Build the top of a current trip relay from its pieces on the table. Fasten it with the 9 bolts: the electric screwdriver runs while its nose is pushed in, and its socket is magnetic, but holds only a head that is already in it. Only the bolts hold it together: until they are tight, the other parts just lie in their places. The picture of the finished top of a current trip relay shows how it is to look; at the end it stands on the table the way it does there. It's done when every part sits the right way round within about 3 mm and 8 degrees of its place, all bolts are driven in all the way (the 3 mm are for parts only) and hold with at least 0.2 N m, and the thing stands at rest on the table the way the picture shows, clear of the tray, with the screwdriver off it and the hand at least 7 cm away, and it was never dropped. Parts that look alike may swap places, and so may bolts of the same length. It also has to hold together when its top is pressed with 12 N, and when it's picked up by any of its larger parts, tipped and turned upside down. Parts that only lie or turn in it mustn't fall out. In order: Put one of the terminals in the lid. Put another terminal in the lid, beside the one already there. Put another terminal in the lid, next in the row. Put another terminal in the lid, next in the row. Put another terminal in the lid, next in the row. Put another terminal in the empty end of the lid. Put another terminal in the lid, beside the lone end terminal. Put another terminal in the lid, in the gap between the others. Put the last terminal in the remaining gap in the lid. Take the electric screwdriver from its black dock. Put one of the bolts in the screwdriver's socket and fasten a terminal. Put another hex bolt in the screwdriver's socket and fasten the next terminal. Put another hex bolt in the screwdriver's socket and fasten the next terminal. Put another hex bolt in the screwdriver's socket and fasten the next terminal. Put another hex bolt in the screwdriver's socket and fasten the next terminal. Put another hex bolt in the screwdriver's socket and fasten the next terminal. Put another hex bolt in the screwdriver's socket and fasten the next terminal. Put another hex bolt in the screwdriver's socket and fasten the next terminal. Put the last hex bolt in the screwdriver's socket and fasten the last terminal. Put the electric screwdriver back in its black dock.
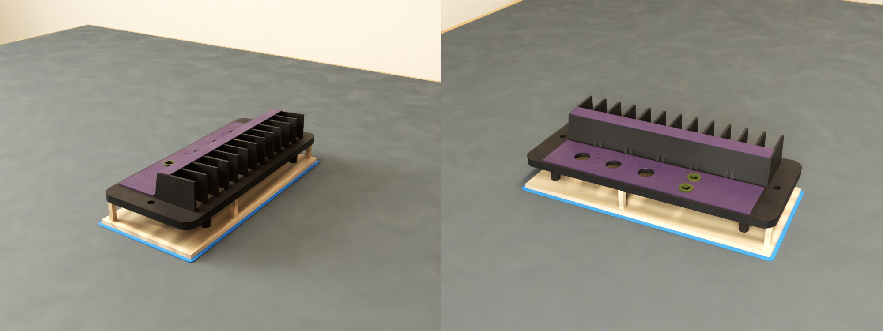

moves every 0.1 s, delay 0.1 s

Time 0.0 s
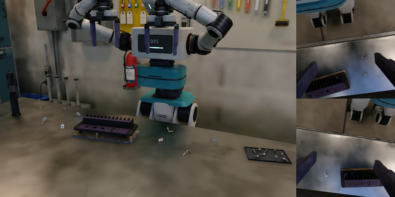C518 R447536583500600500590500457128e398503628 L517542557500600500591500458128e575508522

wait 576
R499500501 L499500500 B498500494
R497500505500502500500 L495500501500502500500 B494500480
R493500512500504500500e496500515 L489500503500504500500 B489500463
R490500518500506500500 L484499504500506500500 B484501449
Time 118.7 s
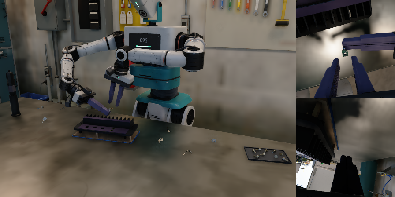C518 R454611541582548468530512595000e388551631 L459601547476594525410469531028e546540503

hold
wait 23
L500501500501500500492
L499503501
L498506502
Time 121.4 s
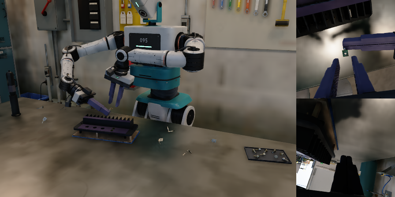C518 R454611541582548468530512595000e388551631 L459602547476594526410468531024e546541503

L497508503
L497509503
L497509503
L498507503
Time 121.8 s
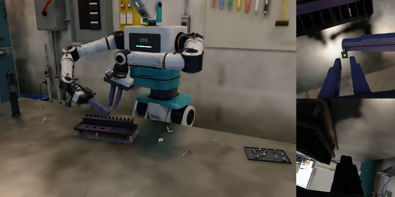C518 R454611541582548468530512595000e388551631 L458605548476594526410468531020e544543503

L499504501
L499502500
L500501500
hold
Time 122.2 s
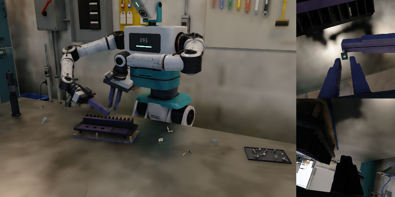C518 R454611541582548468530512595000e388551631 L458607548476594526410468531020e544543503

hold
hold
hold
L500500500500500500480
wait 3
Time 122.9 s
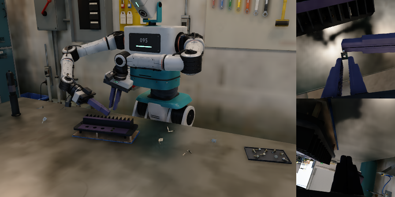C518 R454611541582548468530512595000e388551631 L458607548476594526410468531012e544543503

R500500500500500500514
R500500500500500500509
hold
hold
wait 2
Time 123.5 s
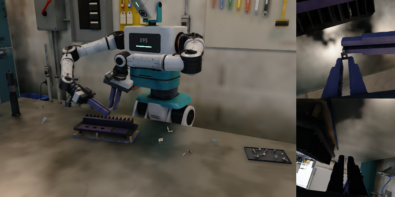C518 R454611541582548468530512595008e388551631 L458607548476594526410468531012e544543503

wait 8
R497498501
R493496503
R485493505499500501500
R479491506498498502532
R473492506495495506500 L502496497499500499500
